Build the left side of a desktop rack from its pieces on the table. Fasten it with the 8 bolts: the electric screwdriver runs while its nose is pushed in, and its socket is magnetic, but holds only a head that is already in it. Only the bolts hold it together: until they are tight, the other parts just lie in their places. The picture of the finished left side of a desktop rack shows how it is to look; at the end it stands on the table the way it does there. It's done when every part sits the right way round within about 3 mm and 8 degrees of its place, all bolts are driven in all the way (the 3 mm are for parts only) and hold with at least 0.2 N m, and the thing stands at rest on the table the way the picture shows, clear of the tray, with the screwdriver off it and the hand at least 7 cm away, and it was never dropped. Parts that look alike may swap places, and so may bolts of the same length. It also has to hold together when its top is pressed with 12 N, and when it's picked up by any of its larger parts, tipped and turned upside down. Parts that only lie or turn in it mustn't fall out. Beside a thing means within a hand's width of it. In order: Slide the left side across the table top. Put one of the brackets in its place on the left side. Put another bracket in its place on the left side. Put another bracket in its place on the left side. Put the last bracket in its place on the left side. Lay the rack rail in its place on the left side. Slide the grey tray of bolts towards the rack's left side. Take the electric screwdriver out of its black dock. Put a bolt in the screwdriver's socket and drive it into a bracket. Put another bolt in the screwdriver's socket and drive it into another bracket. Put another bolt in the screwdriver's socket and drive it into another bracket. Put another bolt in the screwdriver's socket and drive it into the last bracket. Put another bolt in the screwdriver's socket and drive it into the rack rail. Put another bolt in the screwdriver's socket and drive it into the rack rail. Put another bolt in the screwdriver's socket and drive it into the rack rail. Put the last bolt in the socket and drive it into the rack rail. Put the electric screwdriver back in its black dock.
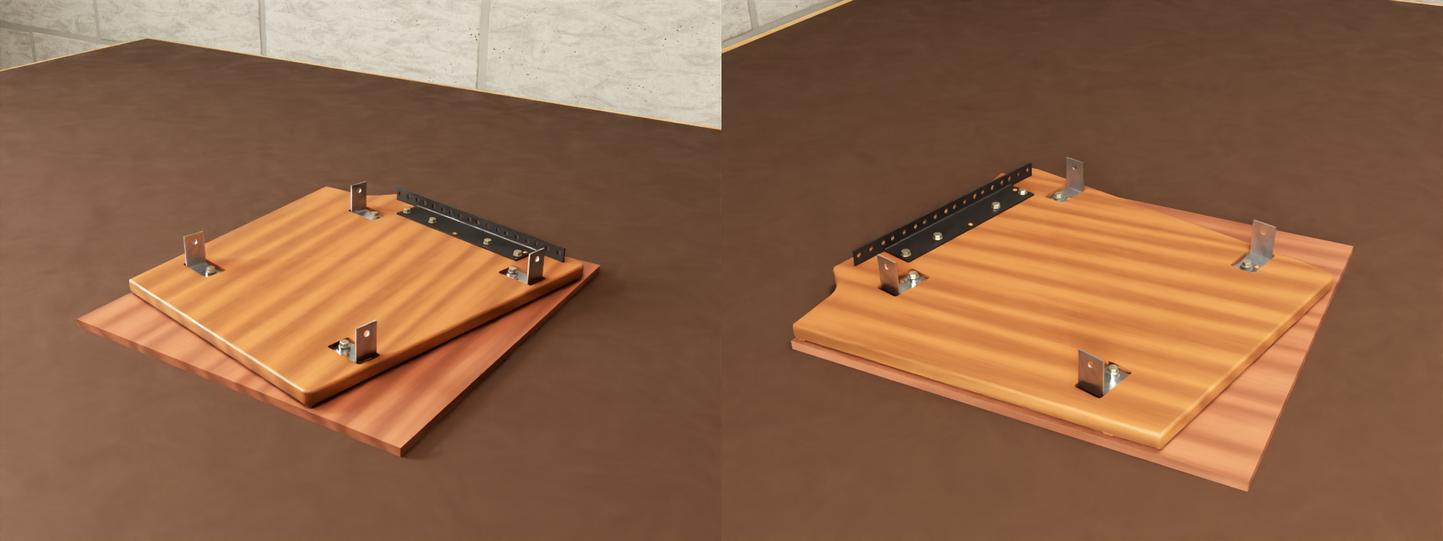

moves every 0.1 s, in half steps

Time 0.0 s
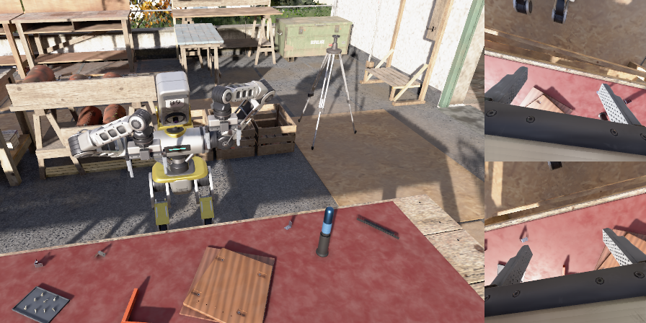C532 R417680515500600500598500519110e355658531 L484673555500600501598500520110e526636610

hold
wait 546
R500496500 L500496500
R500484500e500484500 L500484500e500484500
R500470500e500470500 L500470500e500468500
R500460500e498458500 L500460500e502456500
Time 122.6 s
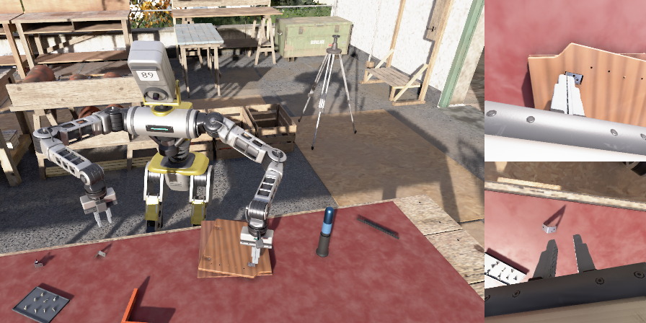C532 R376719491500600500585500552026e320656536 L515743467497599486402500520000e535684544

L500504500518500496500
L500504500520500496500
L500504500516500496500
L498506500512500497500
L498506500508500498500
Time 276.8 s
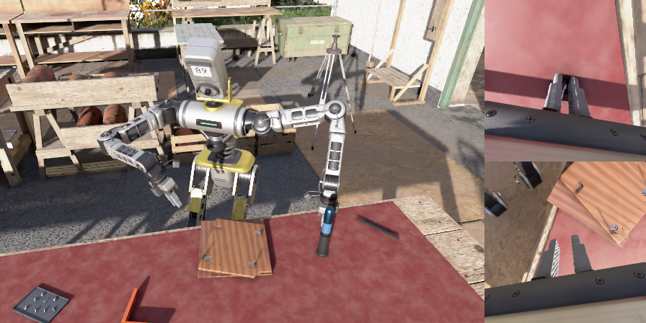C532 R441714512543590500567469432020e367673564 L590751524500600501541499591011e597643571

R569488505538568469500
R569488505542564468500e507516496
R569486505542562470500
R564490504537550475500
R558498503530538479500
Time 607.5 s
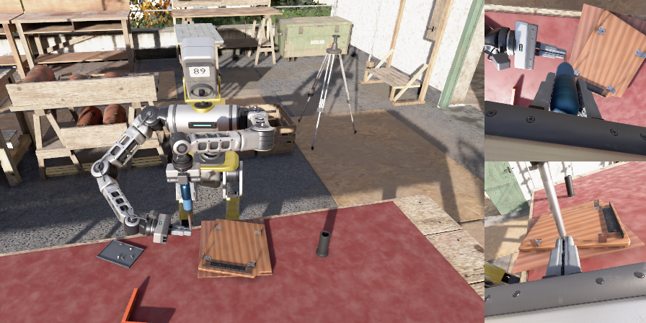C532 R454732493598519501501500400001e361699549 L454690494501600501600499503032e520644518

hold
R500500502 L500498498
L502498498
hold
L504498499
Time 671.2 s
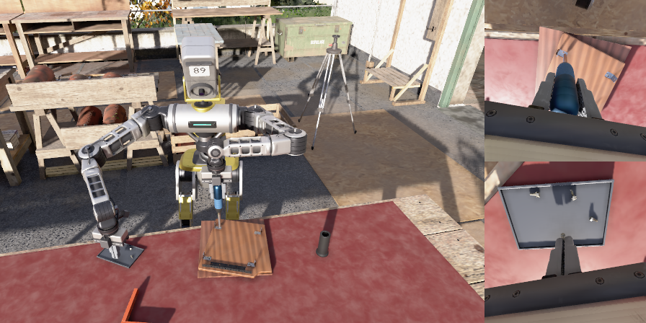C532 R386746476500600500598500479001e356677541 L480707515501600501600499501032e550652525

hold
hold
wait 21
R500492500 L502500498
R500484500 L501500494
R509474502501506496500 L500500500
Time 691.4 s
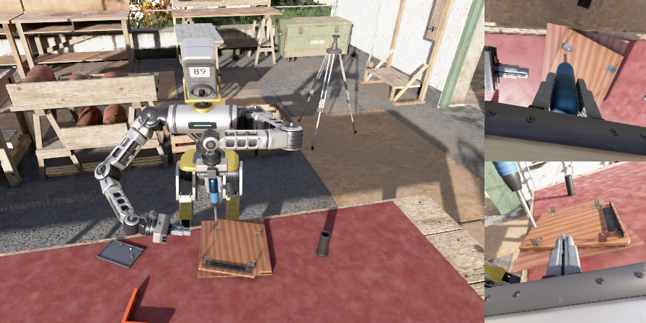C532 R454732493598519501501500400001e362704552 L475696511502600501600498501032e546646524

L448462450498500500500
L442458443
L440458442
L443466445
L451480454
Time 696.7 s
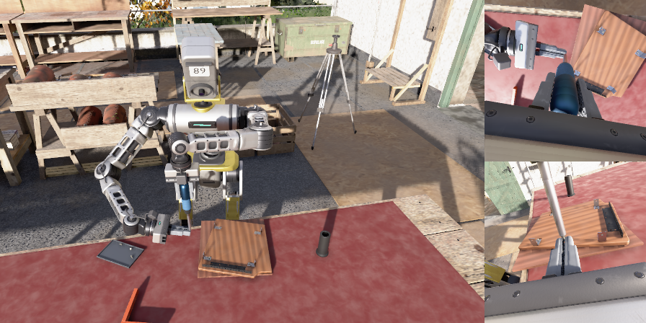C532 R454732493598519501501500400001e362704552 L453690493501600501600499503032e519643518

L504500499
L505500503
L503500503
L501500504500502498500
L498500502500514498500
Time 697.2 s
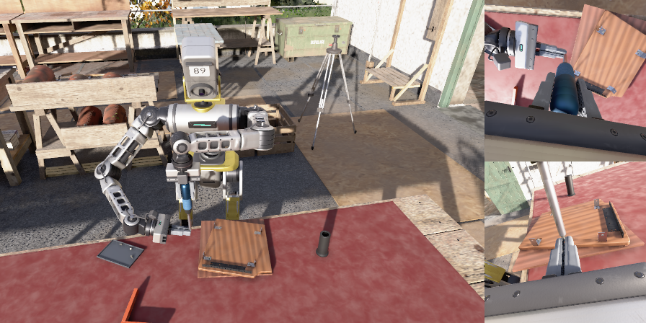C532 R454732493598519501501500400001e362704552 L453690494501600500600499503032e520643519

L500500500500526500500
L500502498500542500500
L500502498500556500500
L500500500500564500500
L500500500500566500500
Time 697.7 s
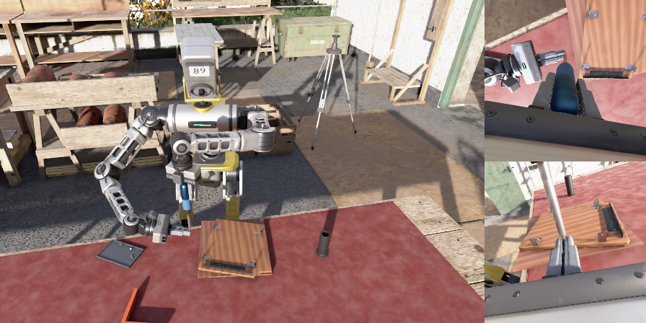C532 R454732493598519501501500400001e362703552 L453690494501600500592499461032e520644518

L500502500500568500500
L500500500500566500500
L502500502500552500500
L502500502500532500500
L502500500500502500500
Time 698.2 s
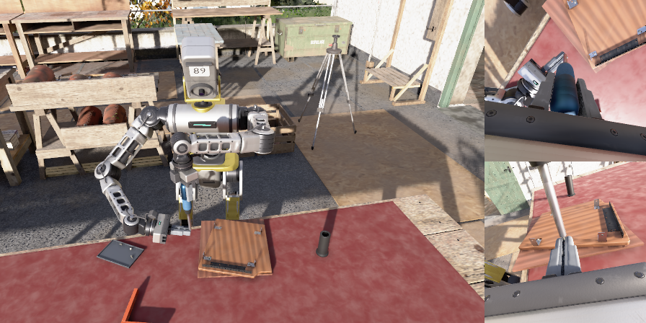C532 R454732493598519501501500400001e362703552 L453690494501600500561500421032e520646518

L500498500500478500500
L500498500500466500500
L500498502500460500500
L498498502500458500500
L497500503500460500500
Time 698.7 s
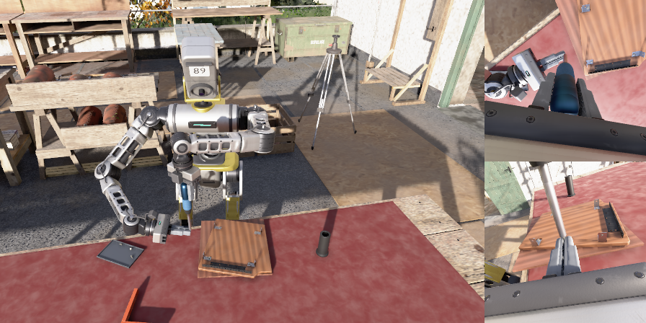C532 R454732493598519501502500400001e362704552 L453690494501600500584499446032e520645518

L496500501502460500500
L498500498502460500500
L500500500500466500500
L500500502500472500500
L502500502500484500500
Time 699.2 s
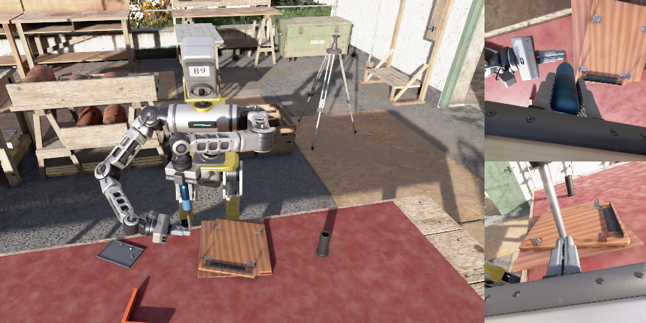C532 R454732493598519501501500400001e362704552 L453690494501600500597499475032e519645518

hold
L500500500
hold
hold
hold
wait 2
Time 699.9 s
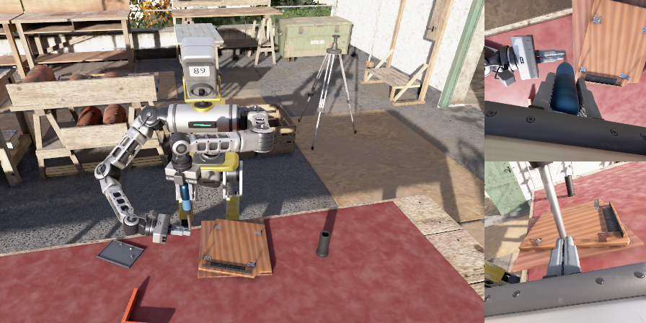C532 R454732493598519501501500400001e362704552 L453690494501600500597499475032e519645518

hold
hold
hold
hold
hold
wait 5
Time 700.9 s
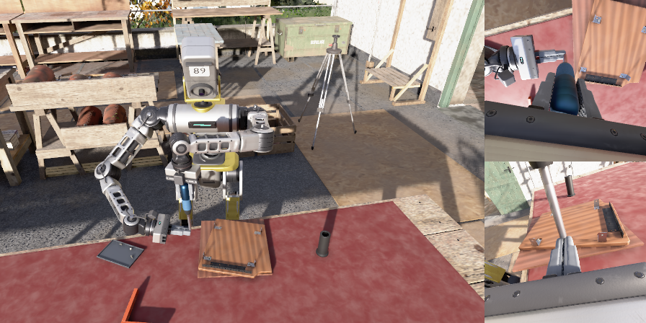C532 R454732493598519501501500400001e362704552 L453691494501600500597499475032e519645518

hold
hold
hold
hold
hold
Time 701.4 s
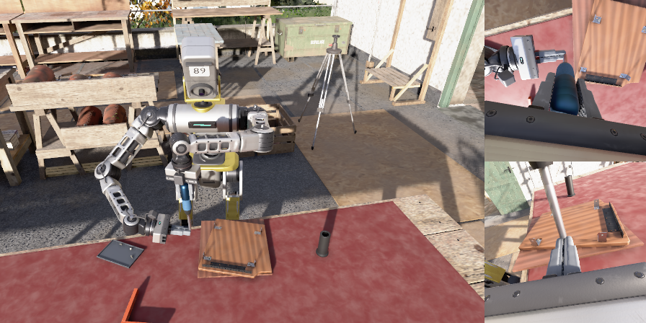C532 R454732493598519501501500400001e362704552 L453691494501600500597499475032e519645518

hold
hold
hold
hold
hold
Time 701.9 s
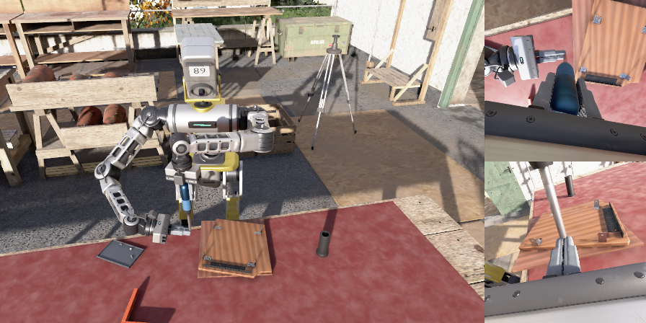C532 R454732493598519501501500400001e362704552 L453691494501600500597499475032e519645518

hold
hold
hold
hold
hold
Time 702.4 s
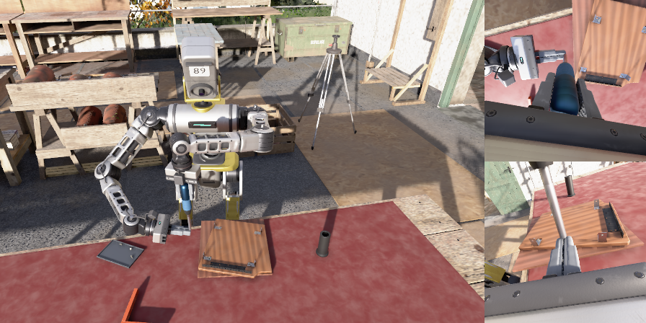C532 R454732493598519501501500400001e362704552 L453691494501600500597499475032e519645518

hold
hold
hold
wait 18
R500500500500500500514
R500500500500500500513
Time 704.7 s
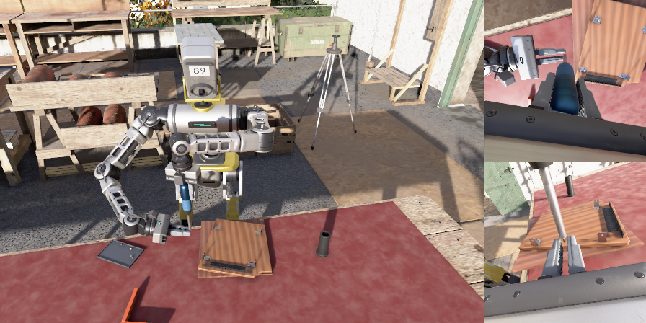C532 R454732493598519501501500400009e362704552 L453691494501600500597499475032e519645518

hold
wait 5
L500496500
L500494500
L500492500
L500490500
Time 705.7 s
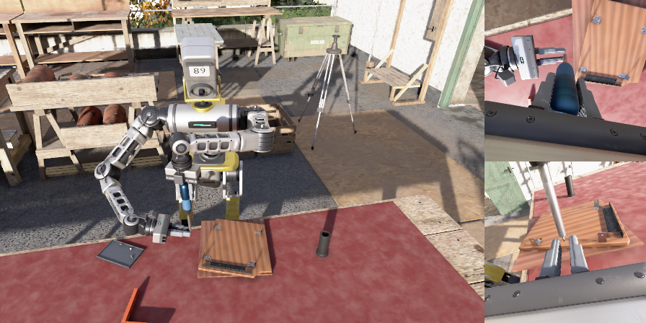C532 R454732493598519501501500400014e362704552 L453690494501600500597499475032e519644518

R498500500 L502486500
R492500500 L505486497500498500500
R482500500498498502500 L516488490
R465502500492498508500 L536496479500494500500
R451504499481494517503 L556504467500492500500e542498503
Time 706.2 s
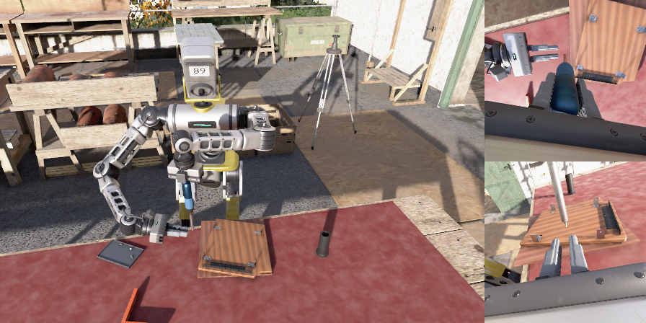C532 R449732493598522502502497400014e360702553 L457688491501600501597499478032e522644519

R436508496468488530500 L568508458500490500500
R429510494454480543495 L575508452500488500500
R424512492446472553500 L579512449500488500500
R422512491444464560500 L581514449500488500500
R420512489446458561500 L581514449500488500500
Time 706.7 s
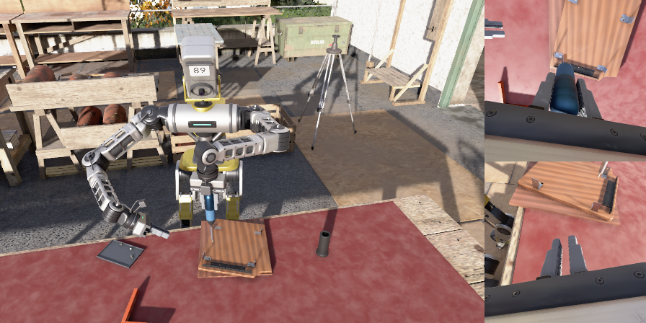C532 R430735492580560503532463413012e352689552 L477691479501600501599499488032e535646520

R418512490450452561500 L580512447500488500500
R416512490456446561500 L580510447500488500500
R416510490463440562500 L577510452498490498500
R418510492471436562500 L572514457498490498500
R423512493478438558500 L560518464500492500500
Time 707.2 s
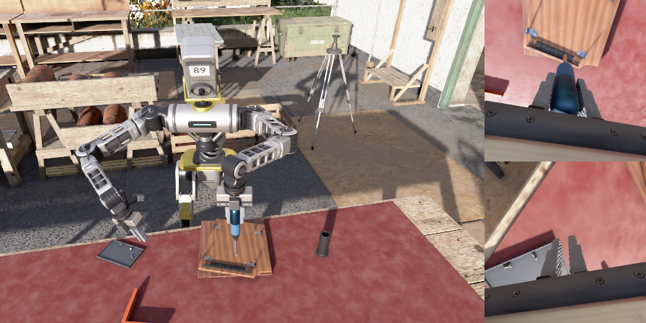C532 R410737489538593502583467455012e350679548 L497694466501600501600499497032e542649522

R435518492487446550500 L540528477500494500500
R448526495493456541500 L520534487
R467530497496472526500 L507528494
R484532500497486513500 L500516498
R494526501 L498506500
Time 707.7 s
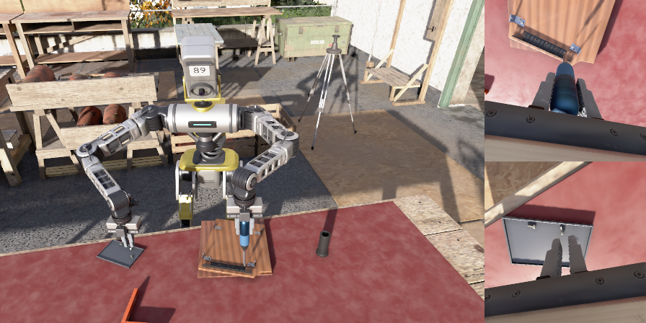C532 R395744487500600500600500495012e352678545 L504702462501600501600499501032e543652521

R498516500500498502500
R500506500
hold
hold
hold
hold
R500500500
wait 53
R500502502 L500500500
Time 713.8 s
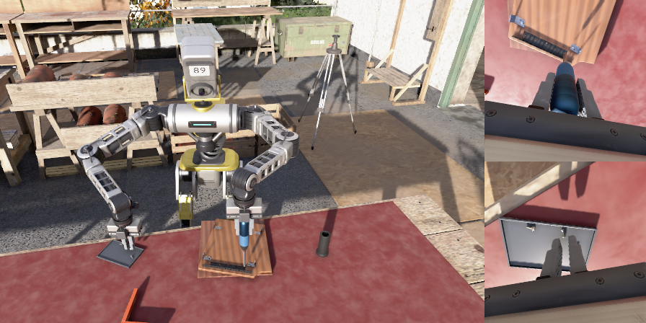C532 R395746488499600500600501496012e353678545 L504703462501600501600499501032e543652521

R501508504 L500502500
R499512506500498500500 L498504502
R499516504 L498508502
R498516502500498500500 L500508502
R500512502 L500506502
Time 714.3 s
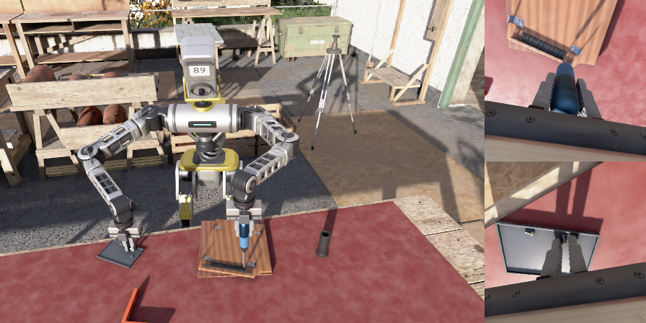C532 R395750488499600500600501498012e353680545 L504705462501600501600499501032e543653522

R500508500 L500504500
L501504496
R498502500 L502502498
L501500506
R498502500500500500488 L499498506
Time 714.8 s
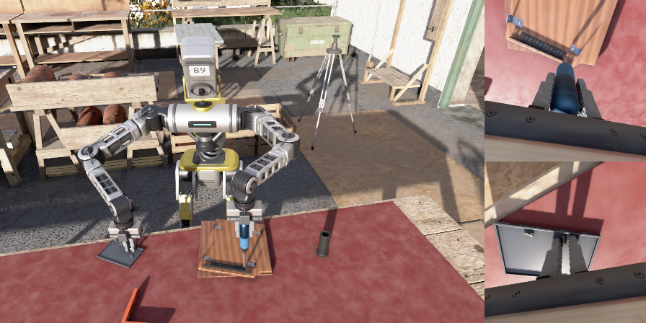C532 R395750489500600500600500498012e353680545 L504706462501600500600499501032e544654522

L494498499
L493498495
L501500496
L506500501
L501500504
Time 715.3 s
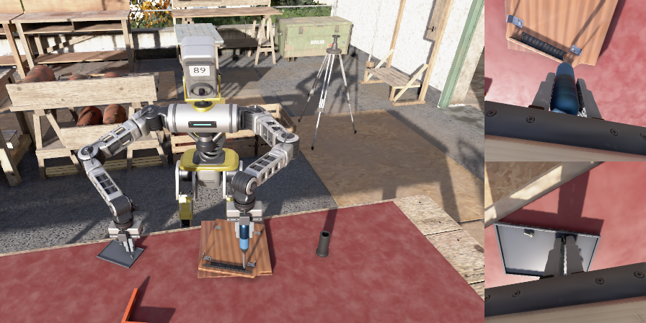C532 R395750489500600500600500498006e353680545 L504706462501600501600499501032e543654521

R498500500 L495498503
R498496500 L495498497
R497492497500506500500 L501498496
R498486490500518500500 L505498503
R495488487500532500500 L503498505
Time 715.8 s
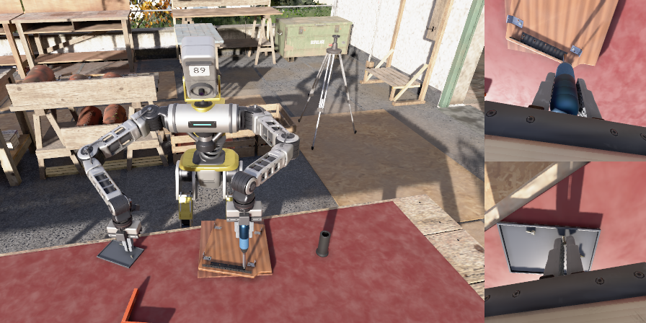C532 R394748487499600500599501489006e353679545 L504706462501600501600499501032e544654522

R494494483500542500500 L498498502
R494502483500540500500 L496498499
R495510489500526500500 L498500498
R497512497498514500500
R500508498 L500500500
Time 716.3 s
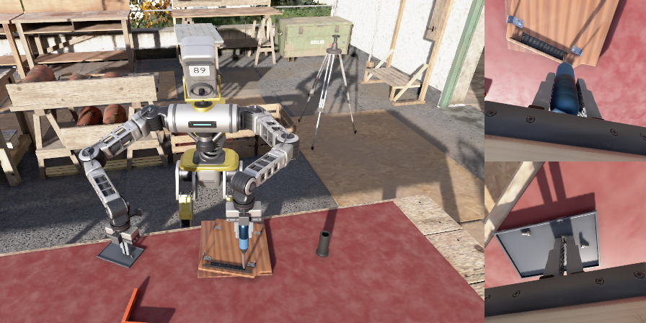C532 R393750484499600500593500463006e354680544 L504706462501600501600499501032e543654521

R500504500
hold
R500502500502500500514
R500500500502500500506
hold
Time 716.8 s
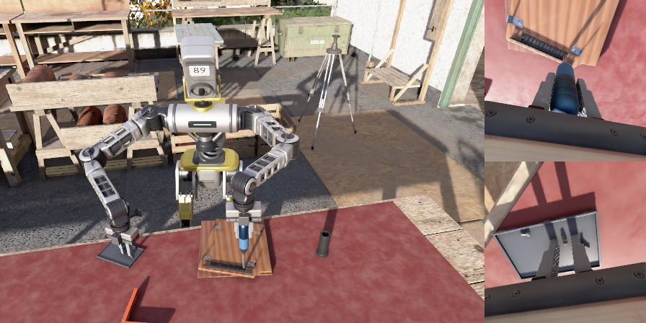C532 R393750484500600501593501463012e355681544 L504707462501600501600499501032e543654521

hold
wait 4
R500498500
R500490500
R500484500
R500482500
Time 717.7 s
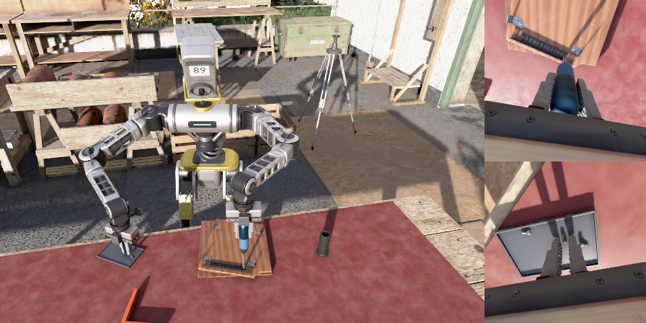C532 R393749484500600501593501464012e354680543 L504707462501600501600499501032e543654521

R500486500500506500500
R498492500500516500500
R498498502500534500503
R501500504500556500500
R501500504500576500495
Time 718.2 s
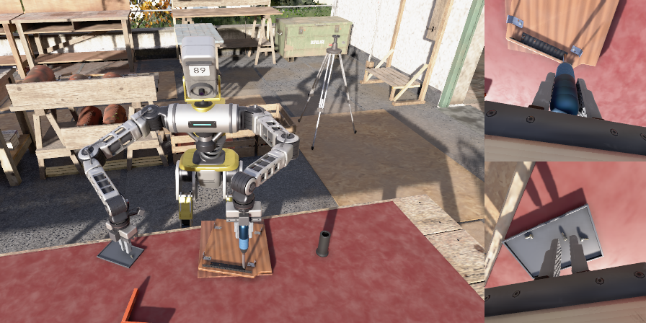C532 R393747485500600501581501441015e354680544 L504707462501600501600499501032e543654521

R501498504500592500500
R501498504500600500500e496500501
R503500505500604500500
R503500503500604500500
R503498503500604500500
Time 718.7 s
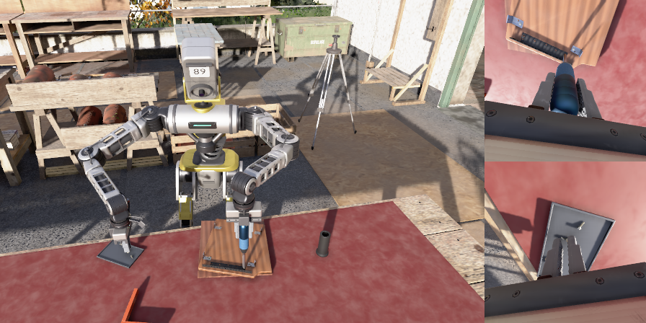C532 R393746486500600500502500400010e353681545 L504707462501600501600499501032e543655521

R503498503500604500500
R503500503500606500500
R501500504500606500500
R501498506500604500500
R501498506500604500500
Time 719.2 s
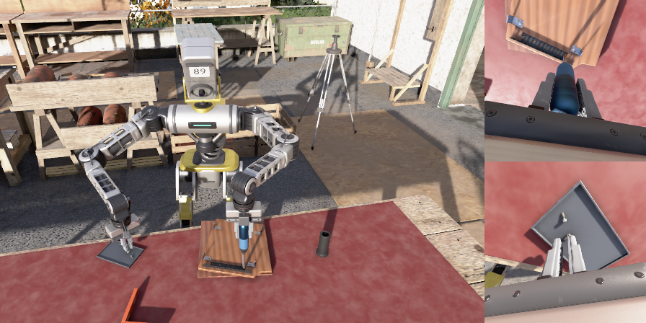C532 R394746487500600500424500435010e353683546 L504707462501600501600499501032e543655521

R501500504500604500500
R500500502500600500500
R501500504500588500500
R501500504500570500500
R500500502500548500500
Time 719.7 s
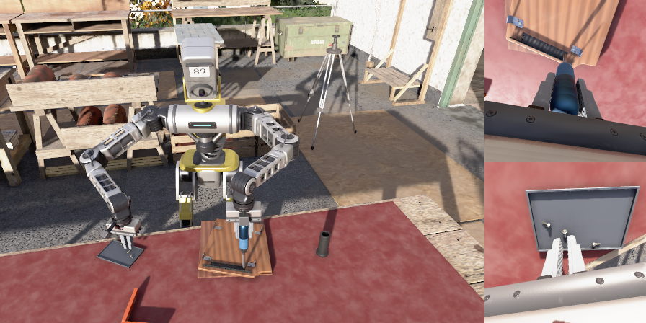C532 R394746488500600500403500524010e353685547 L504707462501600501600499501032e543655521

R500500500500528500500
R500500500500512500500
hold
hold
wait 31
R500504502 L502498498
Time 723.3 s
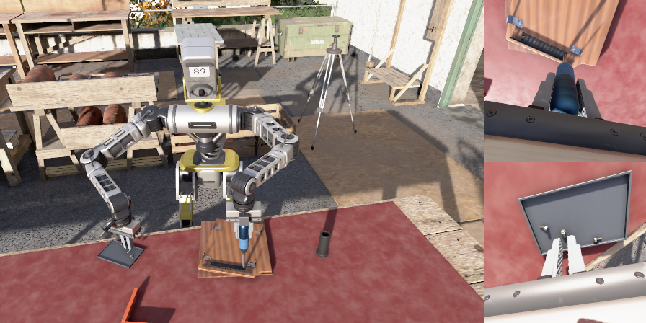C532 R394746488500600500407500536010e353686547 L504707462501600501600499501032e543655521

R500510502500496500500 L501500496
R500514502 L502500500
R500516500500496500500 L501498506
R498516500 L499498506e507492503
R500512500 L496500501
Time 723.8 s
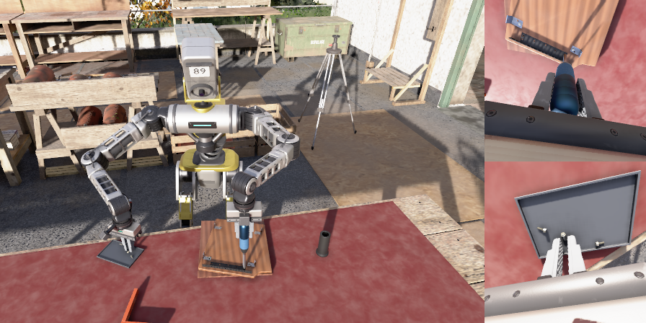C532 R394750488500600500406500533010e354687547 L504707462501600501600499501032e544654522

R500506500 L497500497
R500502500500500500490 L506502499
L504500501
L499500504
L496498501
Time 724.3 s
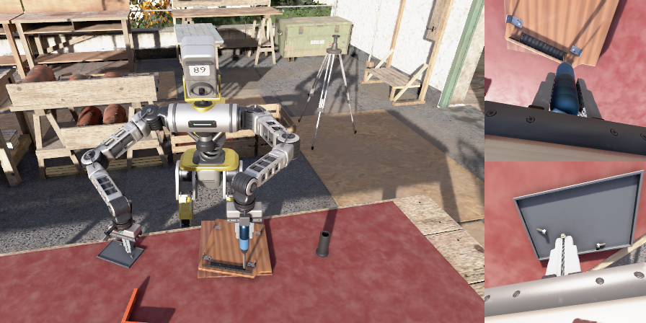C532 R394750488500600500406500533001e354687547 L504707462501600500600499501032e544654522

L497498497
L499498496
L505498503
L503498503
L496500501
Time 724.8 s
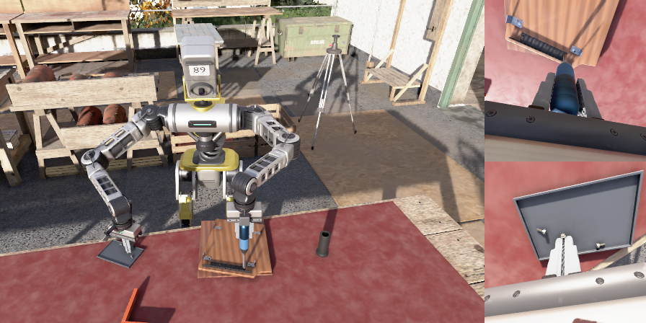C532 R394750488500600500406500533001e354687547 L504707462501600501600499501032e544654522

R500496500 L495500497
R500486500 L501500496
R500480500 L504500499
R500478500 L501500504
R500484500 L497500505
